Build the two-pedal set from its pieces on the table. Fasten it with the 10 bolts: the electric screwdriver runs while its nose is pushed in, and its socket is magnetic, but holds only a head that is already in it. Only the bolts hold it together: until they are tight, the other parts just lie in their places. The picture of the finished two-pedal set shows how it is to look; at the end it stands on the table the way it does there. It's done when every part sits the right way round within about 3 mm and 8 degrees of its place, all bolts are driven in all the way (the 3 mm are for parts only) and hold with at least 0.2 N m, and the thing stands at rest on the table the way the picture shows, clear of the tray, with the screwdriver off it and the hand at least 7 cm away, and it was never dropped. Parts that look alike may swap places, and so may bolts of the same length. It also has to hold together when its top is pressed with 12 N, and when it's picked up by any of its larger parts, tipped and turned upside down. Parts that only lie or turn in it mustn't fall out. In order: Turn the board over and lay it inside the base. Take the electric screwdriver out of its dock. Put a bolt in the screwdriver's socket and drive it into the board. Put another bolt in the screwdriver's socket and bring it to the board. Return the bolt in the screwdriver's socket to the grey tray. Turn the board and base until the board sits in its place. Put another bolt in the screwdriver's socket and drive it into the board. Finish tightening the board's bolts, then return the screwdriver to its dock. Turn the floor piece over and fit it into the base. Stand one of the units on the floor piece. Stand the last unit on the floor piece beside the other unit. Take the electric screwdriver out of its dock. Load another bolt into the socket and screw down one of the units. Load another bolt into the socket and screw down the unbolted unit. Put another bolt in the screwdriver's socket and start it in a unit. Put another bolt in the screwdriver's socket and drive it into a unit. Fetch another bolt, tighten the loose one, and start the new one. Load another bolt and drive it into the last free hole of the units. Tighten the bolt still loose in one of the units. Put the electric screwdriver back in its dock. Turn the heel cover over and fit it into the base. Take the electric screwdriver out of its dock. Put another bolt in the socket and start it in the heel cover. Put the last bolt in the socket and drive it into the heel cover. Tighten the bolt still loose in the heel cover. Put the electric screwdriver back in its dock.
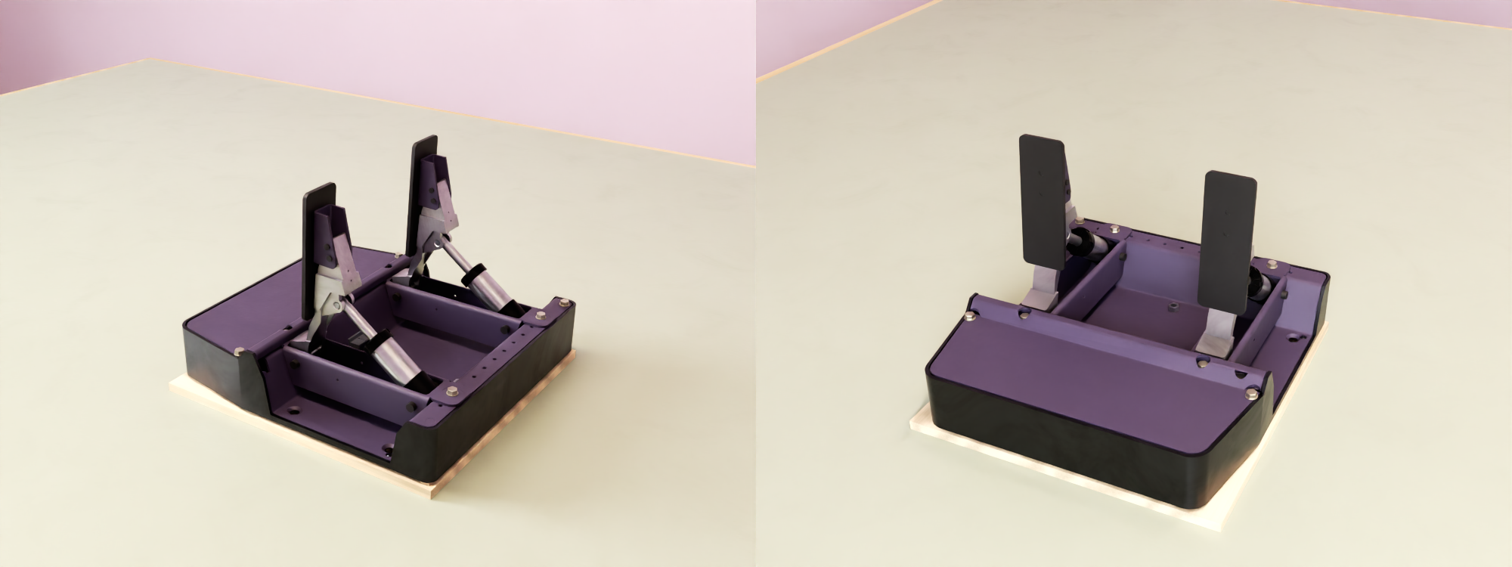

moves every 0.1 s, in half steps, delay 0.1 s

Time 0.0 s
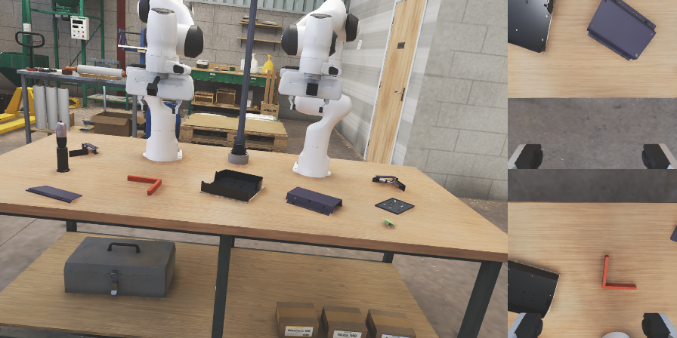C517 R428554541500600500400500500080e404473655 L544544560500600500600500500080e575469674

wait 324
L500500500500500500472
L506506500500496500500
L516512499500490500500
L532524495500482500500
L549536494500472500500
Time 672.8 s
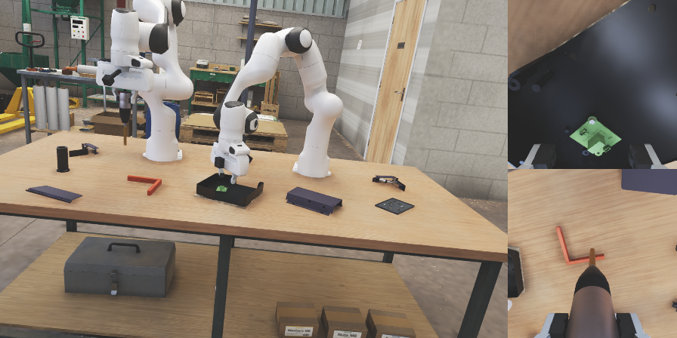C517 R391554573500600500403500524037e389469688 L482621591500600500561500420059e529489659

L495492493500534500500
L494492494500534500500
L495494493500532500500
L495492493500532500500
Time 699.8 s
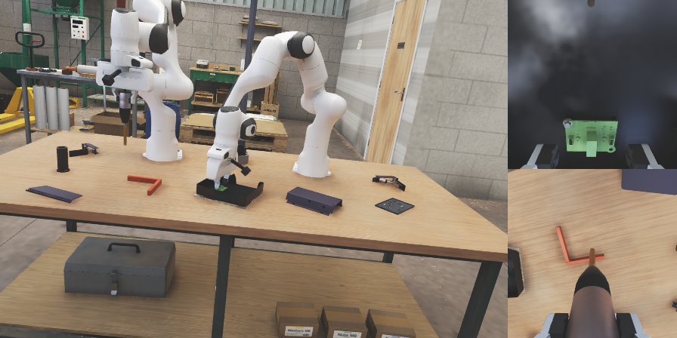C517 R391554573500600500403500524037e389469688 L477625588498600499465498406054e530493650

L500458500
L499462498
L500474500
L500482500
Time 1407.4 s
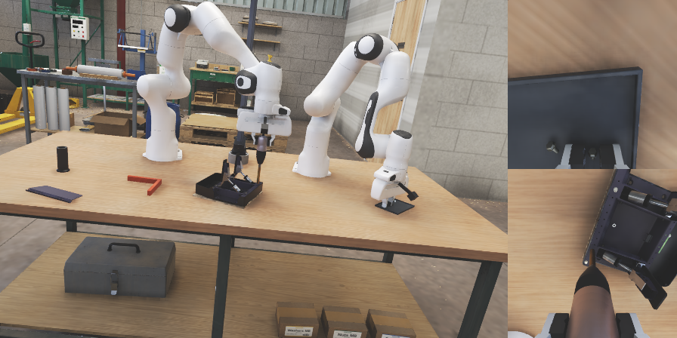C517 R512584591500600498400500502037e428478657 L640633594500600500422500437012e620488650

L494498508
L494500508
L494502506
L496502506
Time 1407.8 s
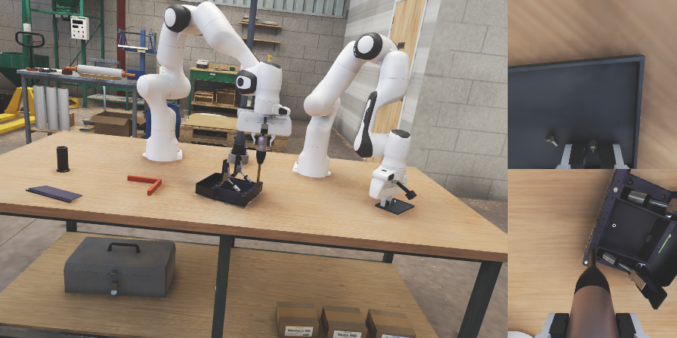C517 R512584591500600498400500502037e428478657 L639633595501600500422500437012e619487650

L498502505
L499500503
hold
L499500498
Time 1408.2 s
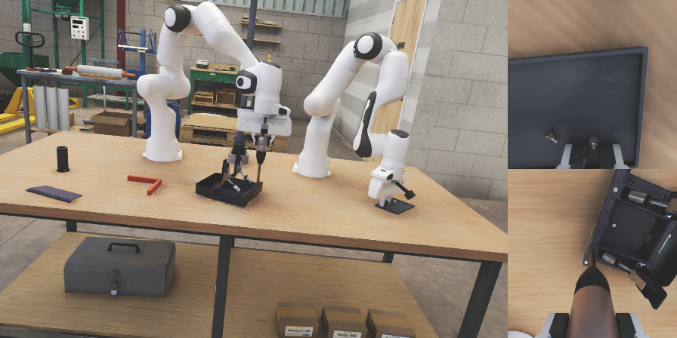C517 R512584591500600498400500502037e428478657 L638633596501600500422500437012e619487650

L499502498500500500497
hold
hold
hold
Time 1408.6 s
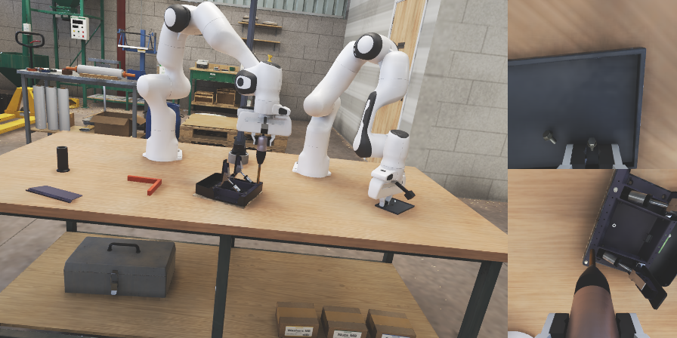C517 R512584591500600498400500502037e428478657 L638633596501600500422500437007e619487650

L500500500500500500497
hold
hold
hold
hold
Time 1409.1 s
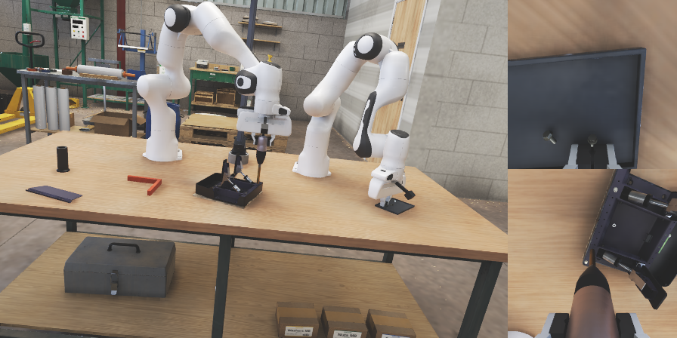C517 R512584591500600498400500502037e428478657 L638633596501600500422500437002e619487650

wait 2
L498496501
L498490501
L500484500
L501480502
L501482502
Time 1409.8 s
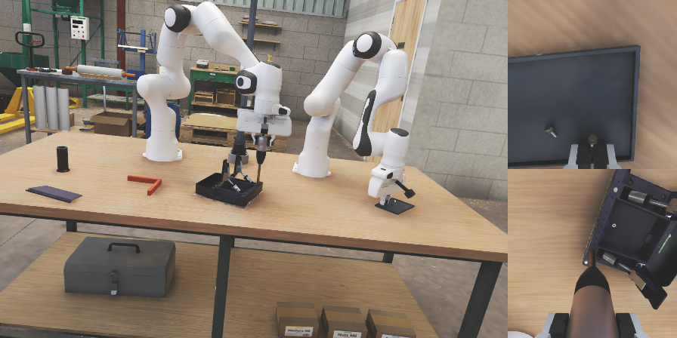C517 R512584591500600498400500502037e428478657 L638631596501600500422500438002e618486651

L500486500
hold
hold
L500500500
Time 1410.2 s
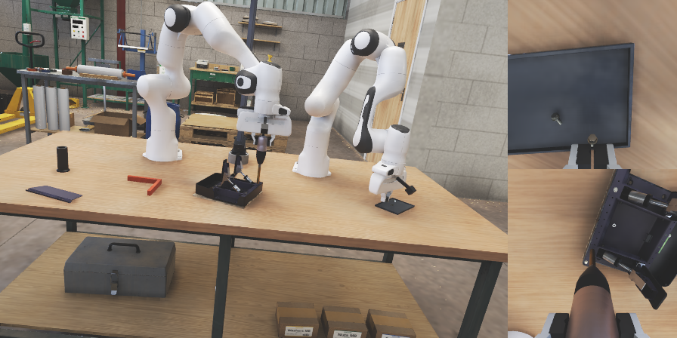C517 R512584591500600498400500502037e428478657 L638628596501600500422500437002e616484654

hold
hold
hold
hold
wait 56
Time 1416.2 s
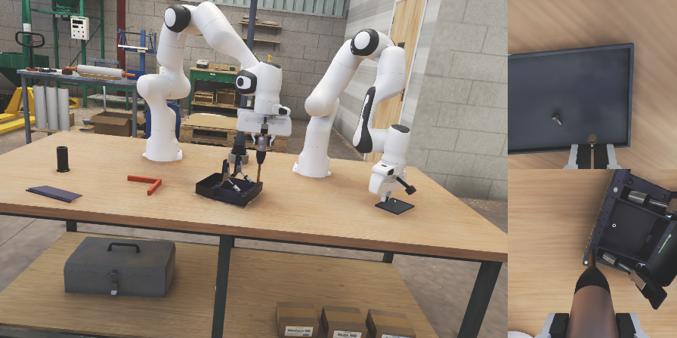C517 R512584591500600498400500502037e428478657 L638628596501600500422500437002e616484654

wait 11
L497498499500498500500
R500498500 L493492498501494502500
R500494500 L485486499499486503500
R500488500 L476480498499472504500
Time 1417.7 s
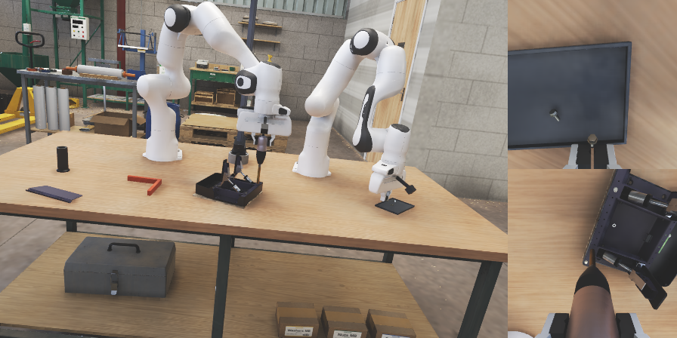C517 R512584591500600498400500502037e428478657 L637627596500600500424500435002e616483654

R500476500501500496500 L467476497503460508500
R501458497500500487500 L458472495503450509500
R500446494498500477500 L454474495503444509500
R499432490500500462500 L454476495504442511500
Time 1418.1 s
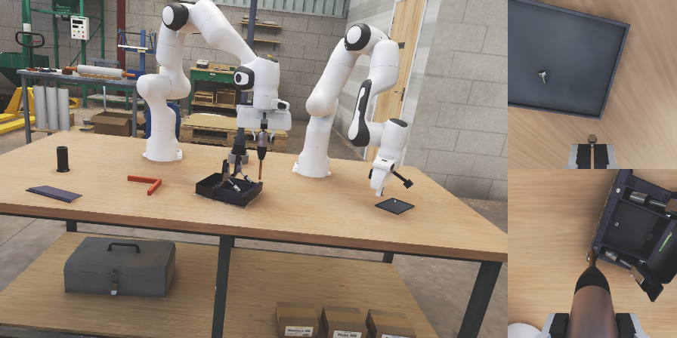C517 R512578591506600498400506501037e425477658 L629622595494600500449497414002e610479656

R498424488500500451500 L453476493506442511500
R497420484498500446500 L455476492508442510500
R500424483498500446500 L453478493508444510500
R504432482499502449500 L453480493510444511500
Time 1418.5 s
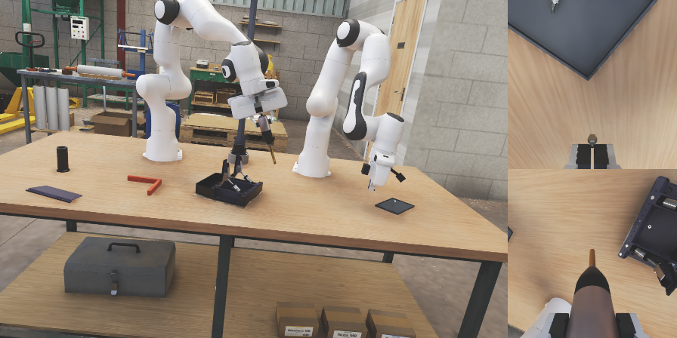C517 R512562588542591497409542501037e416472666 L620617593487599500492499400002e602476658

R512444485501502460500 L451480494510444511500
R513460489499502473500 L452480496512444511500
R510476492499500484500 L453480497514444510500
R505490496499500492500 L456480496514444510500
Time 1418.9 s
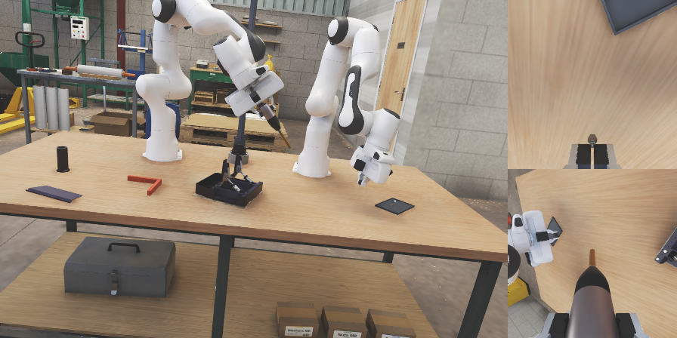C517 R514552585564577497423564501037e412471670 L609613592479598500534508406002e594473659

R502496499 L456480494514444510500
L456480494516444509500
L454478495517444511500
L454480495517446511500
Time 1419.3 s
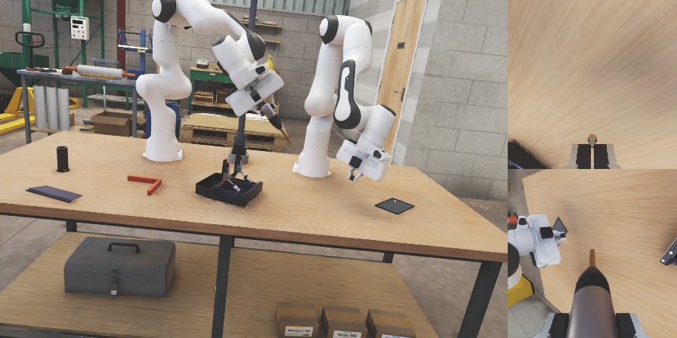C517 R514551585566575497425566501037e412471670 L600608591472596501569521431002e586472661

L451482494518446511500
L451482494520446510500
L453482493520446510500
L453482493523446511500
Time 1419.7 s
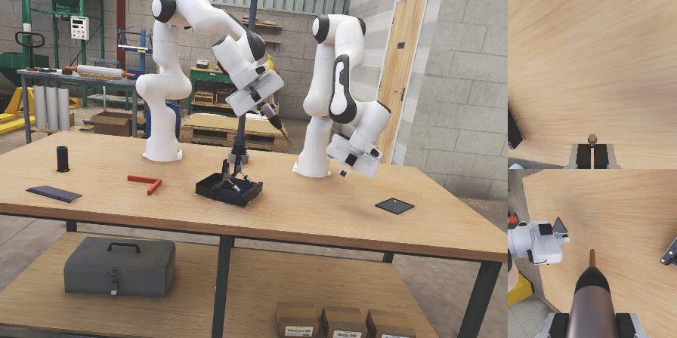C517 R514551585566575497425566501037e412471670 L589604590465594500589534469002e580471664

L453482493525448510500
L454482495525448510500
L454482497525448510500e470500511
L454478495525448510500
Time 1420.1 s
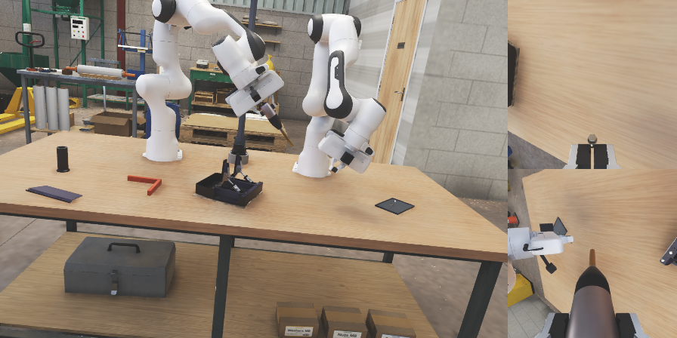C517 R514551585566575497425566501037e412471670 L579601589457590501590542513002e575470666

L453478493527450510500
L451480494529450511500
L452484496529450511500
L452482496529450511500
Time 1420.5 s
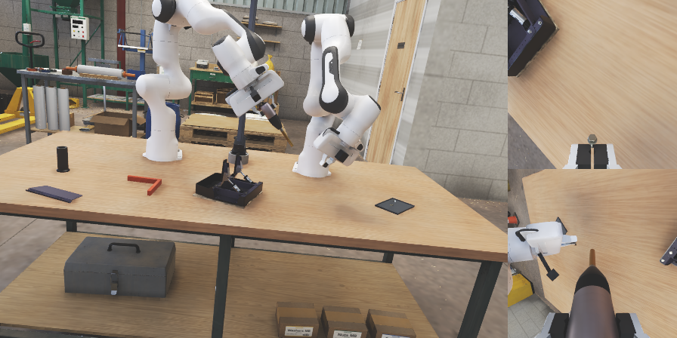C517 R514551585566575497425566501037e412471670 L569596587450587501573541555002e569470669

L451482494531452510500
L453480493533452510500
L454482495533452510500
L452480496533454510500e478502510
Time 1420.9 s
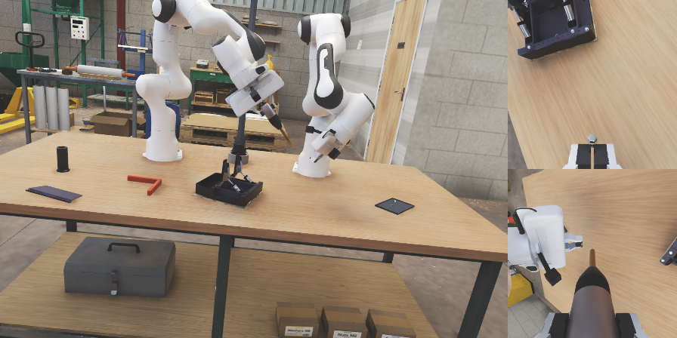C517 R514551585566575497425566501037e412471670 L559592586444583501543528586002e566470671

L453482497533456510500
L458484495530460508500
L465486495526466508500
L473490497519476506500
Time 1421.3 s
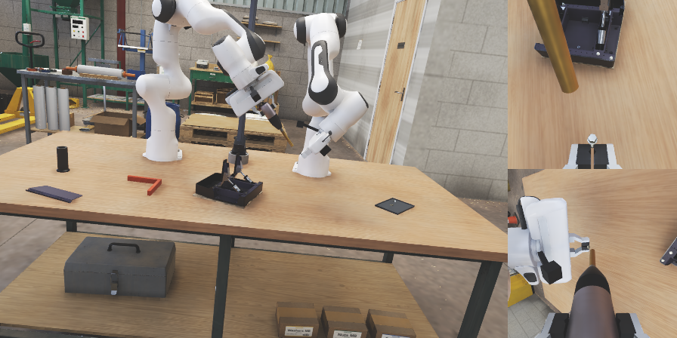C517 R514551585566575497425566501037e412471670 L550589585439579502515510598002e562471673

L485494499512486504500
L494498500
hold
hold
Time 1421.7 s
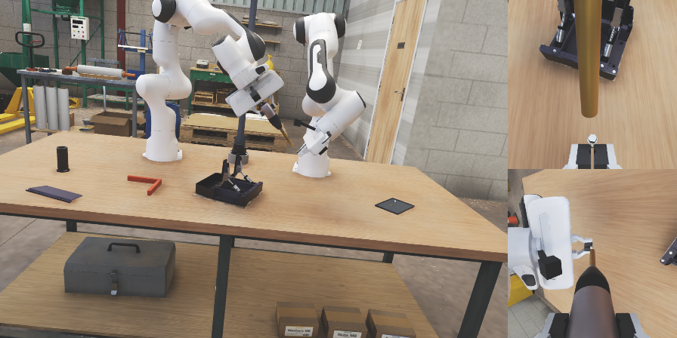C517 R514551585566575497425566501037e412471670 L546588585436577502502500600002e561471673

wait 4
L500500500500500500497
hold
hold
L500500500500500500504
hold
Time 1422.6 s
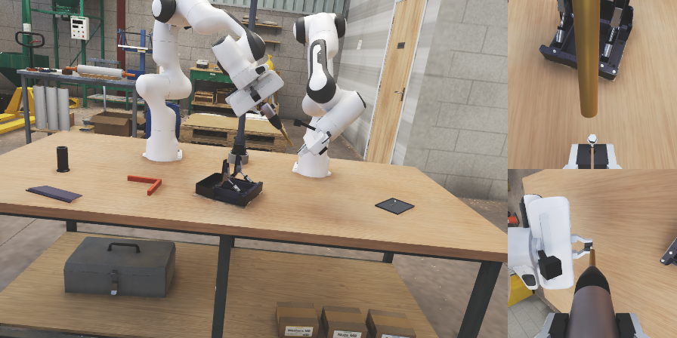C517 R514551585566575497425566501037e412471670 L546588585436577502503500600002e561471673

hold
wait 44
R503500501
R506504504
R510508503
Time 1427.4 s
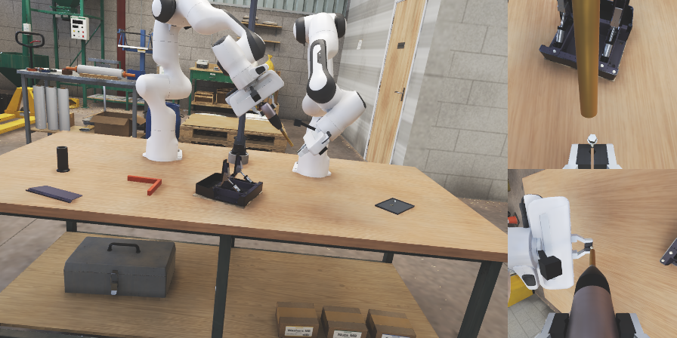C517 R514551585566575496425566501037e413471670 L546588585436577502503500600002e561471673

R511510500
R510510499
R508506499
R506504500
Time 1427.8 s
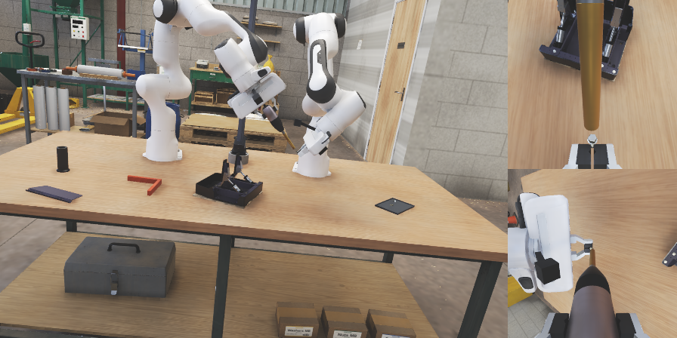C517 R517554585566575497425566501037e414471668 L546588585436577502503500600002e561471673

R504502501 L500498500
hold
R500498500
hold
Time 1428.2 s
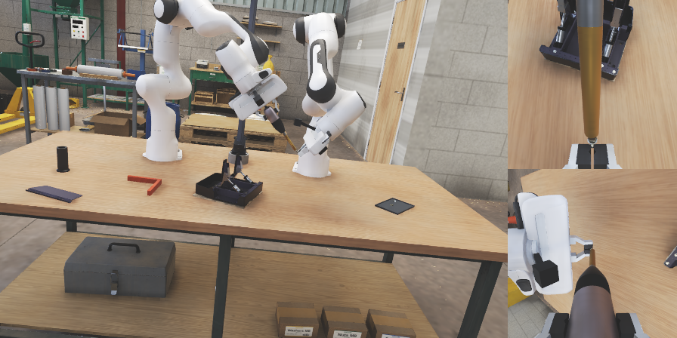C517 R518555585566575497425566501037e415472667 L546587585436577502503500600002e561471673

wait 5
R503498501
hold
R503500503
R503502501
R503502501
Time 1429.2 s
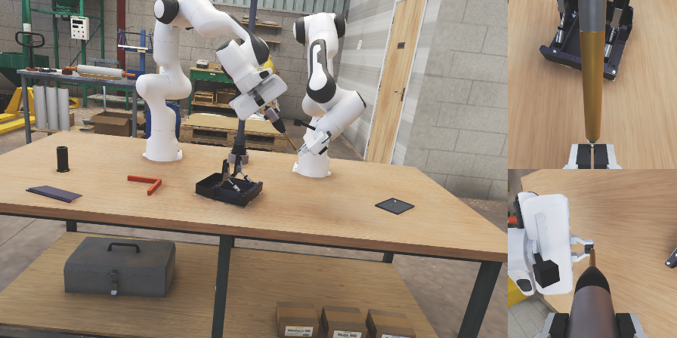C517 R518555585566575496425566501037e415472667 L546587585436577502503500600002e561471673

R502500499
R504500501
R504502501
R507502502
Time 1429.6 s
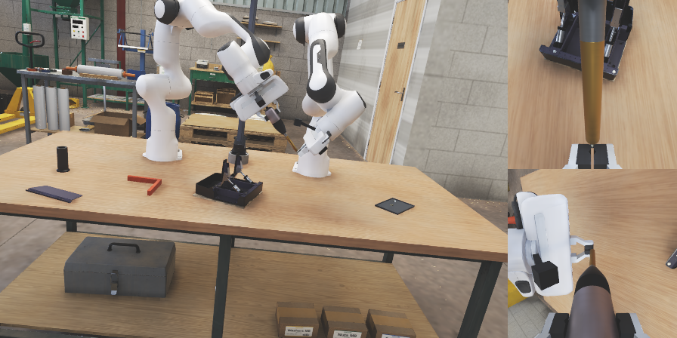C517 R519555585566575496425566501037e416472667 L546588585436577502503500600002e561471673

R508506499
R508506499
R509508501
R507508502
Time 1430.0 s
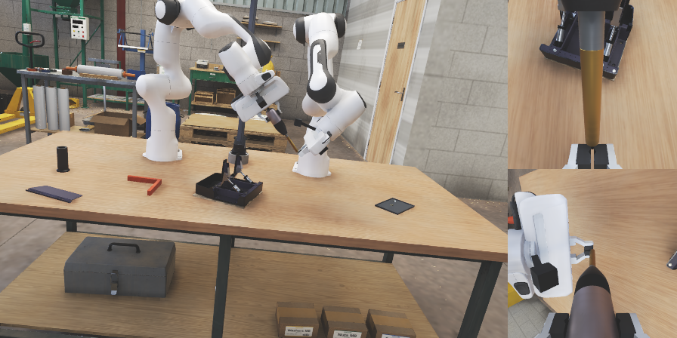C517 R520556585565576496424565501037e416472666 L547588585436577502502500600003e561471673

hold
R505506502
hold
R505506502
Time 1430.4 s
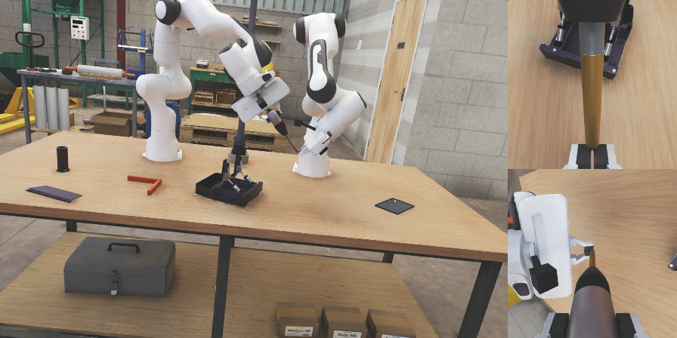C517 R520557585565576496424565501037e417472666 L547588585436577502502500600002e561471673

R504506501
hold
hold
R503502501
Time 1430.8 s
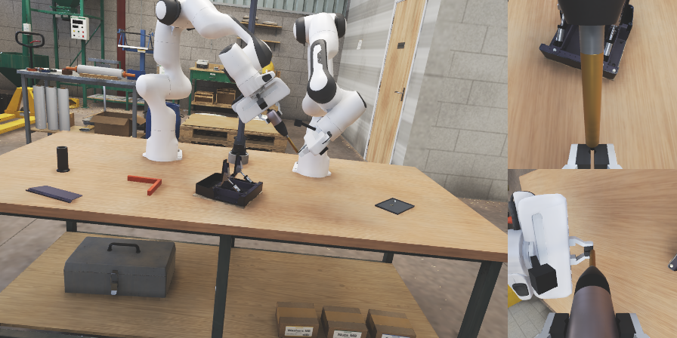C517 R520557585565576496424565501037e417473665 L547588585436577502502500600003e561471673

R501500502
R501500502
R501500502
hold
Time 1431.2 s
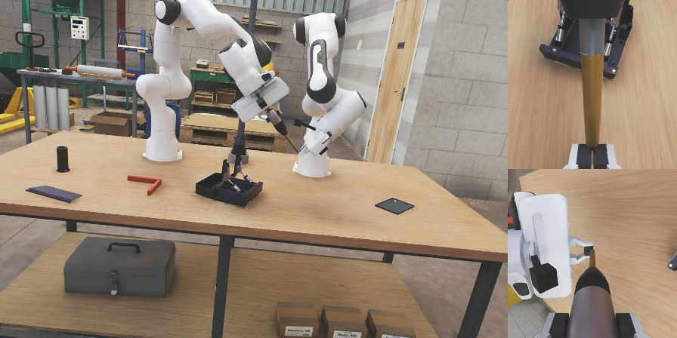C517 R520557585565576496424565501037e417472666 L547588585436577502502500600002e561471673

hold
R503502501
hold
hold
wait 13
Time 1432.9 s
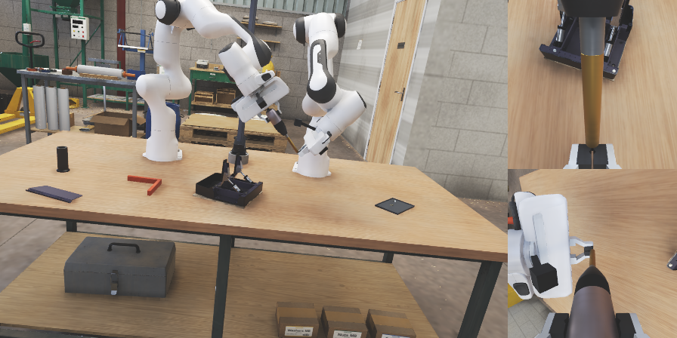C517 R520557585565576496424565501037e417472666 L547588585436577502502500600002e561471673

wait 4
L497500499500500500514
L497500499500500500509
hold
hold
hold
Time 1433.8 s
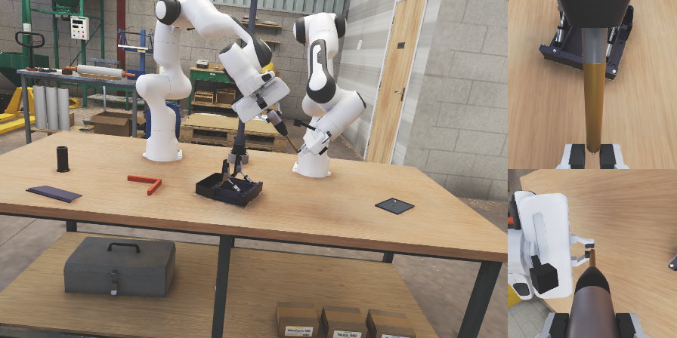C517 R520557585566575496425566501037e417472666 L546588585436577502502500600011e561471673

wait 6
R498496501 L502502499
R496494499 L506506500
R494490500 L510510499
R489488500 L510514499
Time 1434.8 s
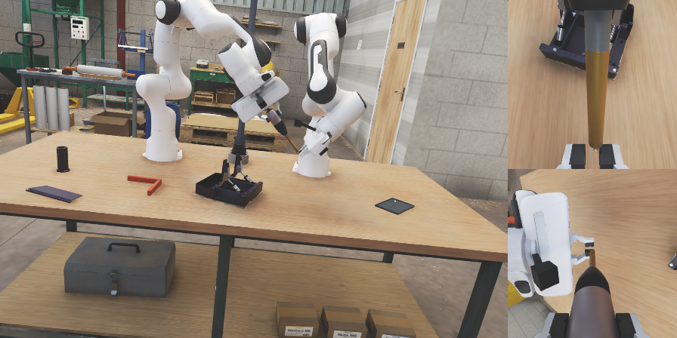C517 R520557586566575496425566501037e417472666 L547588585436577502502500600011e562471673

R485482501 L510514499
R482474504501500504500 L510512499
R475462509501500510500 L508510499
R464458517500498519500 L504506501
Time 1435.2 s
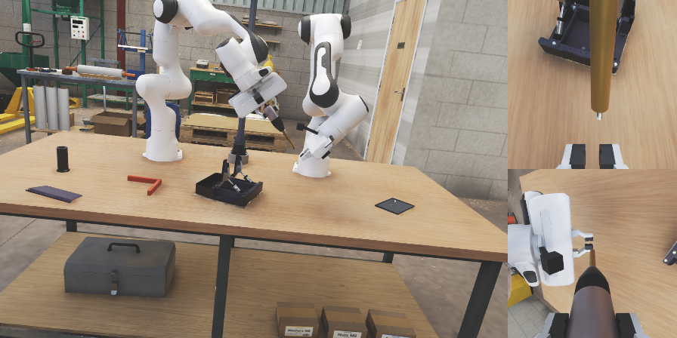C517 R516552586564577497423564502037e414471668 L549591584436577502503500600011e566471669

R450456526499498528500
R437462532500500538500
R428472538501500544500
R423488540501500546500e468496536
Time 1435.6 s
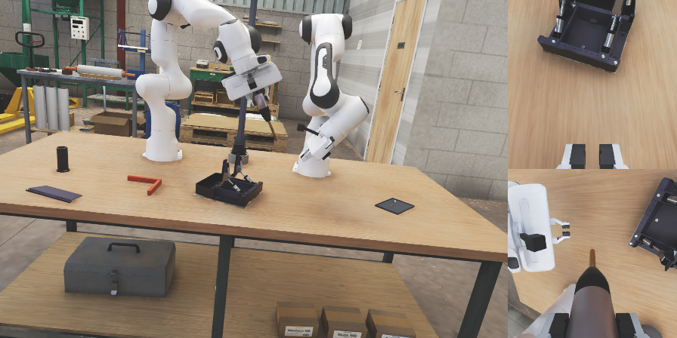C517 R507545591548588497412548501037e407469677 L550592585436577502503500600011e567470669

R423506540501500546500
R428526536502500544500
R440544527503500539500
R452562519502500531500
